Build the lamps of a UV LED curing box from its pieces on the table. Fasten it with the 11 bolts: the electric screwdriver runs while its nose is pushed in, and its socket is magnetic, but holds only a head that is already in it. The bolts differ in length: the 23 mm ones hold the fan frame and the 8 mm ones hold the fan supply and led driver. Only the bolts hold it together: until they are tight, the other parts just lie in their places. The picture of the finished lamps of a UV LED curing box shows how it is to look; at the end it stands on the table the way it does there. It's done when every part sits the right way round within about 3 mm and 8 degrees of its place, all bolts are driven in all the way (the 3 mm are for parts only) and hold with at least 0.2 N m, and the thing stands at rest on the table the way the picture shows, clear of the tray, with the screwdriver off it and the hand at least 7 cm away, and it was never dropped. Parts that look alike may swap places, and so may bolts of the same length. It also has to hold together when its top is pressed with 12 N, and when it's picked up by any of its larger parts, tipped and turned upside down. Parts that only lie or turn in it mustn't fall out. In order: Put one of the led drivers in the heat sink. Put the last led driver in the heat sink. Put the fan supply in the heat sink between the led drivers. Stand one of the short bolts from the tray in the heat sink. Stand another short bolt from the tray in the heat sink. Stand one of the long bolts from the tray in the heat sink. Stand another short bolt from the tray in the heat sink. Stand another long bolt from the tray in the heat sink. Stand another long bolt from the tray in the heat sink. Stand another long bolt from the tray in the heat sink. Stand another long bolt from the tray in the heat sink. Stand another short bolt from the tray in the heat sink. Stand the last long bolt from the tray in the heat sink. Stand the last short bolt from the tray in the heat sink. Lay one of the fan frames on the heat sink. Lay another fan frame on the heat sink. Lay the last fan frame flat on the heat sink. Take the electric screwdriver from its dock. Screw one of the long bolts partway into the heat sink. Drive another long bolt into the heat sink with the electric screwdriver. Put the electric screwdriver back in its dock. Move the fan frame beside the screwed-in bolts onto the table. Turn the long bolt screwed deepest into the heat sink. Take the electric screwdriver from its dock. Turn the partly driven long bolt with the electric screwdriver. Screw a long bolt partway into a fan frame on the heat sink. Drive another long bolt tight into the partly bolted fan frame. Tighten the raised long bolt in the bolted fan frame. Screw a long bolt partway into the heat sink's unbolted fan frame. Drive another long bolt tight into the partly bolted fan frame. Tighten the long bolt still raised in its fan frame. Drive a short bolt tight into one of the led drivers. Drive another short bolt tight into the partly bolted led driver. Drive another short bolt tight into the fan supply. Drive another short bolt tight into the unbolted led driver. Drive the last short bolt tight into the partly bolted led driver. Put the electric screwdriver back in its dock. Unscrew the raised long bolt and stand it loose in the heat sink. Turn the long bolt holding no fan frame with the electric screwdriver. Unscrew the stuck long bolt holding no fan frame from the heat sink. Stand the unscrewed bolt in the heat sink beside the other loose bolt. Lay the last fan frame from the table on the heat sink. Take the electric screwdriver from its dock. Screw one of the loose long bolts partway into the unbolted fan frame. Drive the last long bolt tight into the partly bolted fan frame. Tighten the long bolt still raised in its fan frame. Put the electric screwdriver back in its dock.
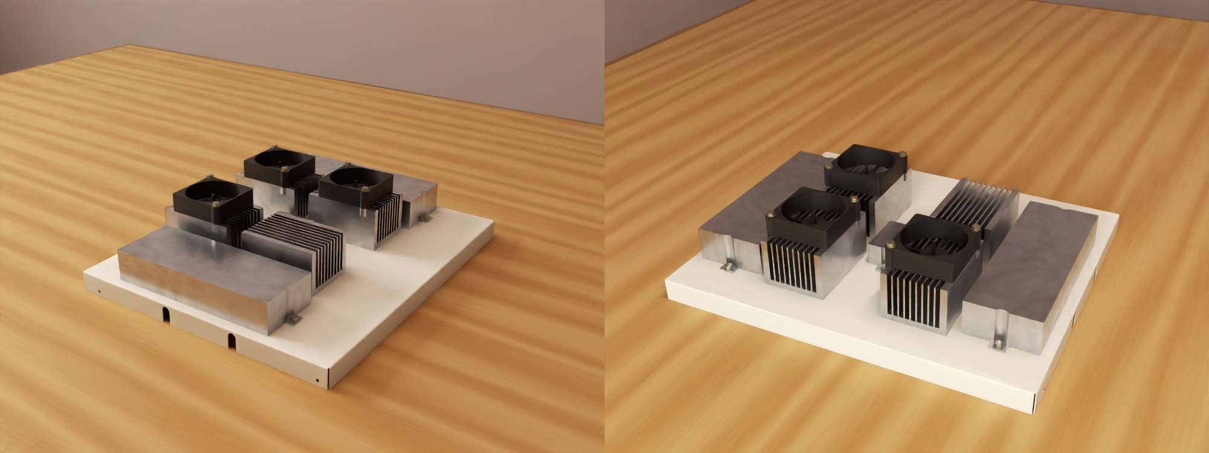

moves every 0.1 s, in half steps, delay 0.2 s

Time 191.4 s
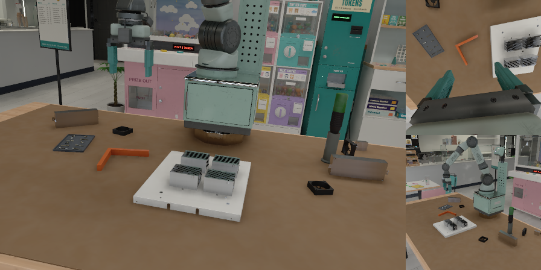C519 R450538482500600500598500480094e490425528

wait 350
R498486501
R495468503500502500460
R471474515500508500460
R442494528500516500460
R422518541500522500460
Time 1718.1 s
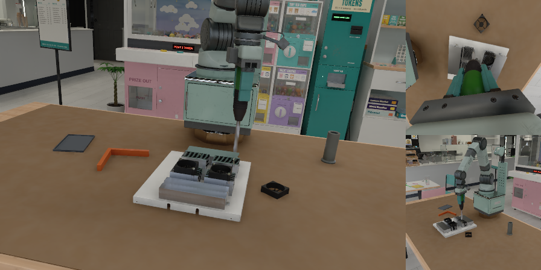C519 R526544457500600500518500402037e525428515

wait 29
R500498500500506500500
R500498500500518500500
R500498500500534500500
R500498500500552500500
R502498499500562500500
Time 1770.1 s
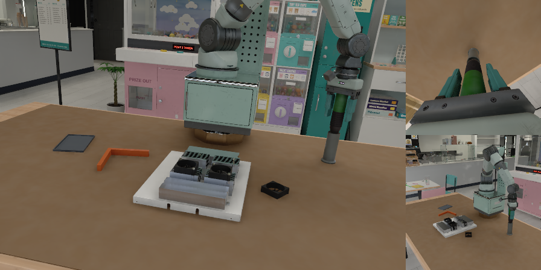C519 R614566509500600500430500572058e560446508

R501444502
R499436503
R497434499
R499436498
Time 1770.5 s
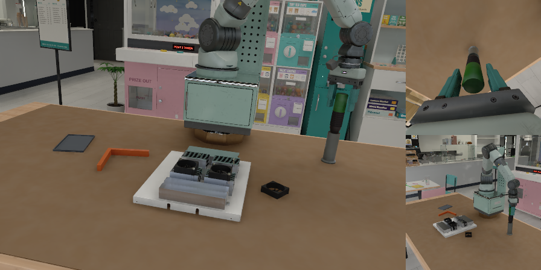C519 R614555509500600500430500572058e554440510

R500438500
R501448502
R501460502
R502478499
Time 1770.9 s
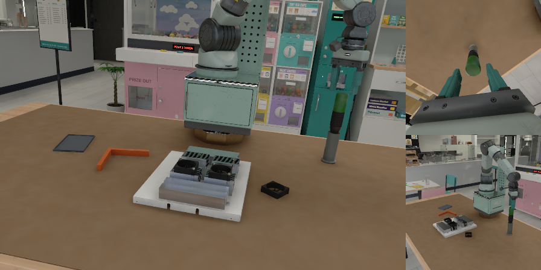C519 R614542509500600500430500572058e548435514

R500490500
hold
R500500500
hold
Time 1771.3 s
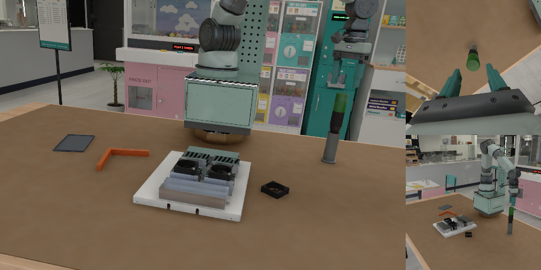C519 R614539509500600500430500572058e547434515

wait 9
R499496498
R499478496500502500500
R494468485500512500500
R476480461500538500500
R458498439500562500460
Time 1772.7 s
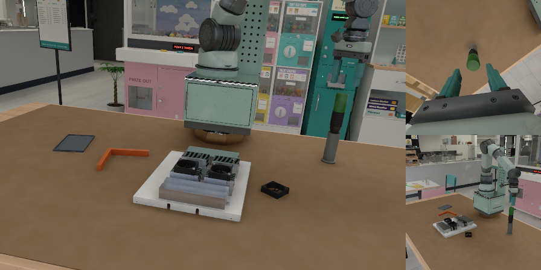C519 R614536508500600500431500573058e545433516

R446512428500576500460
R444520432500578500460
R441526431500578500468
R439528432500578500500
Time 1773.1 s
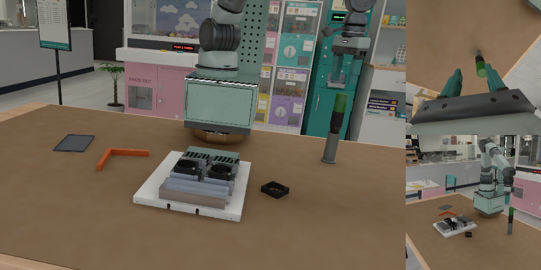C519 R605536496500600500468500595039e541431516

R441528439500576500500
R438528441500578500500
R433530444500580500500
R430532446500580500500
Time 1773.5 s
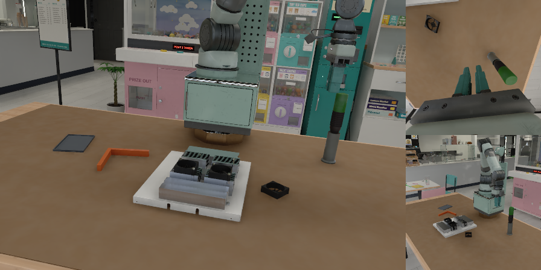C519 R593542483500600500524500597015e538431514

R429534449500578500500
R424538453500578500500
R422540456500580500500
R424538463500578500500
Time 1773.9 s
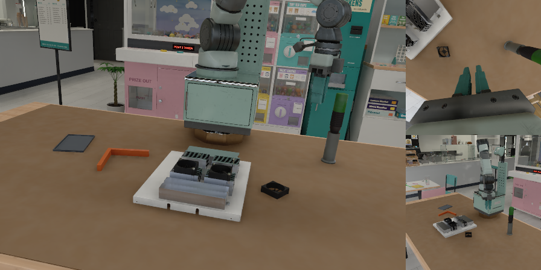C519 R578549472500600500573499569015e536432510

R424538467500576500500
R423538468498578501500
R423536473498576501500
R421536474500576500500
